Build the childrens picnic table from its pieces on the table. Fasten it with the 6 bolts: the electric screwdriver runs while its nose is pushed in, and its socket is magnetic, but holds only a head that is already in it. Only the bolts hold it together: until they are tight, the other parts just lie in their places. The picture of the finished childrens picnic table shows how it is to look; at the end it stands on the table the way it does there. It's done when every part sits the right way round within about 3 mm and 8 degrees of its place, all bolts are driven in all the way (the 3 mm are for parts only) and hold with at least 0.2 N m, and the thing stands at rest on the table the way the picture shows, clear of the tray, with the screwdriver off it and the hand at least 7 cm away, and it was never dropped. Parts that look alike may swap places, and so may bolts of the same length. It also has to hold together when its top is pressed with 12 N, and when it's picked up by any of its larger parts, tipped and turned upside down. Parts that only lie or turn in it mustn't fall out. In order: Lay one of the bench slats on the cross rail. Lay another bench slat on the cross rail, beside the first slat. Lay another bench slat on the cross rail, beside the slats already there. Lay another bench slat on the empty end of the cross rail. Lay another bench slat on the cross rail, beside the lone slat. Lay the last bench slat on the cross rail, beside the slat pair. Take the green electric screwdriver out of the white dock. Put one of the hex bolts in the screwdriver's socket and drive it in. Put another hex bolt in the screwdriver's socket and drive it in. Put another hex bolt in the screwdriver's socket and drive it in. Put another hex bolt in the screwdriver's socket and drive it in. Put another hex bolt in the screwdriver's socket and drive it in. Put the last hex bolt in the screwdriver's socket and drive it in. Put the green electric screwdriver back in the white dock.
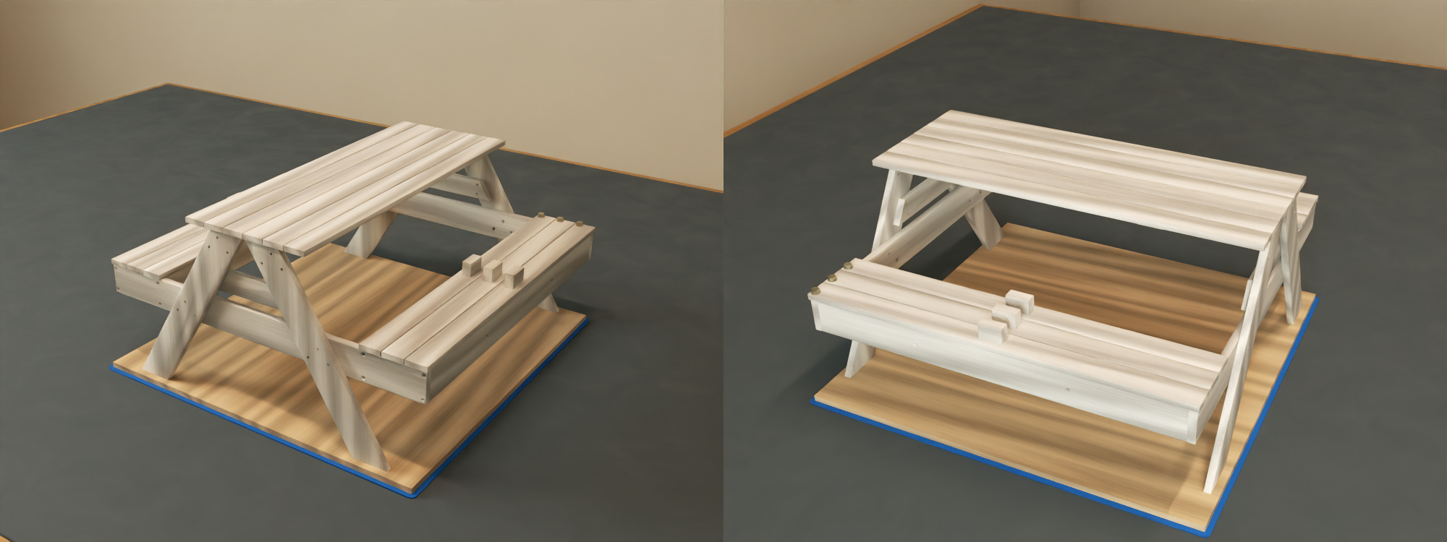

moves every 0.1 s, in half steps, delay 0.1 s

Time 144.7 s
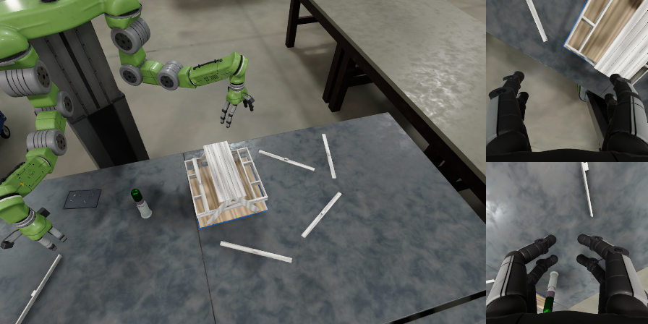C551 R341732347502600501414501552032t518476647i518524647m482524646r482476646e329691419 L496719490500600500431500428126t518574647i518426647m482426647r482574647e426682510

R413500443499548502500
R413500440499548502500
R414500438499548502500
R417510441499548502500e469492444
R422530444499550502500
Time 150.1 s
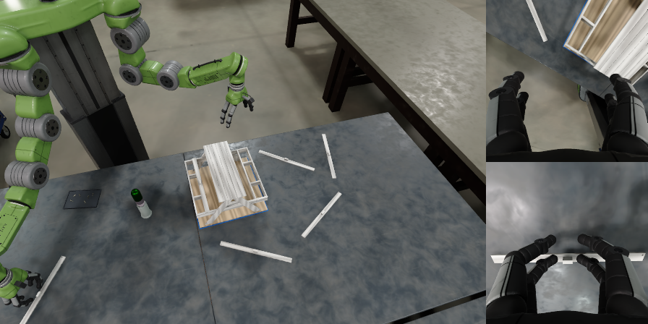C551 R309781319500600499521501598032t518476647i518524647m482524646r482476646e318702395 L496719490500600500431500428126t518574647i518426647m482426647r482574647e426682510

R525474496
R534478495
R536480495
R536482495
R534482495
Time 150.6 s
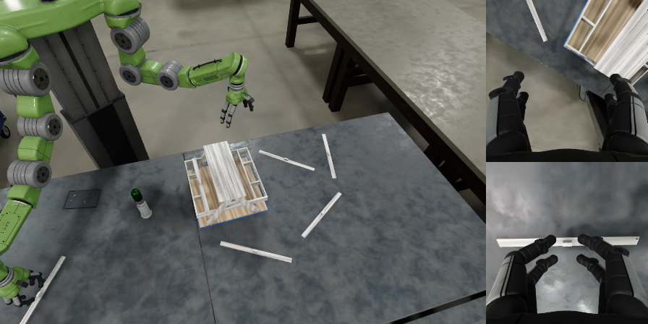C551 R315775318500600499521501598032t518476647i518524647m482524646r482476646e320701395 L496719490500600500431500428126t518574647i518426647m482426647r482574647e426682510

R520488497
R507494500
hold
hold
hold
hold
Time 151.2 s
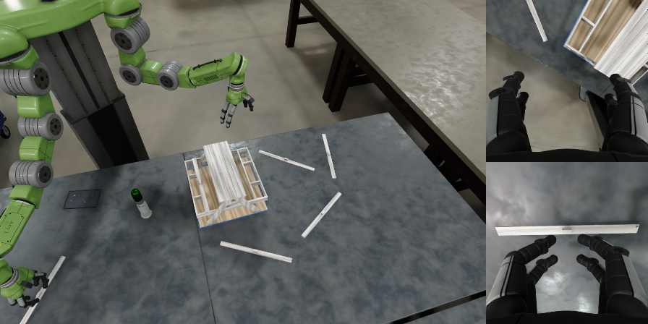C551 R320773317500600499521501598032t518476647i518524647m482524646r482476646e322700394 L496718490500600500431500428126t518574647i518426647m482426647r482574647e426682510

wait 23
R500504503t500502499i500497499m500498499r500503499
R500520503500502500500t500506498i500491498m500493498r500508498
R502530504t500507498i500490497m500491498r500510497
R502534504i500492498r500508498
R500530503t500496502i500505502m500504502r500495502
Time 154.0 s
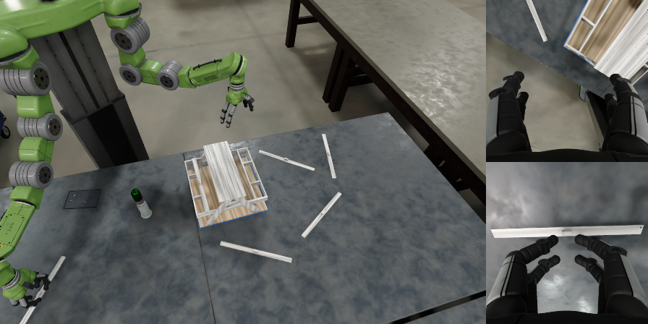C551 R320777317500600499521501598021t518481645i518518645m482519645r482482645e322701394 L496719490500600500431500428126t518574647i518426647m482426647r482574647e426682510

R499522502498500499500
R498516503i500507502m500507502
R499512502
R499508502
hold
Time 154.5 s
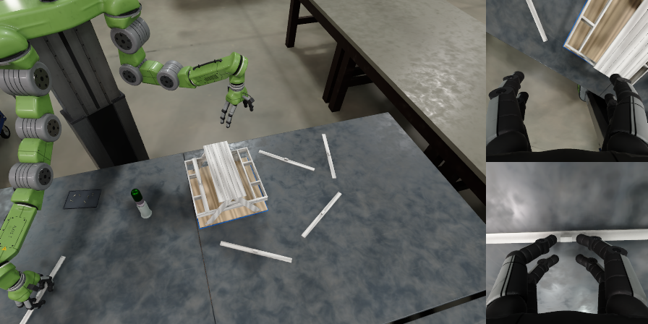C551 R320783317501600499521501598029t518477647i518522647m482522646r482478647e322701393 L496719490500600500431500428126t518574647i518426647m482426647r482574647e426682510

hold
R500498503t500504500i500497500m500497500r500503500
Rt500506500i500495500m500495500r500505500
Rr500505500
Rt500506500i500495500m500495500r500505500
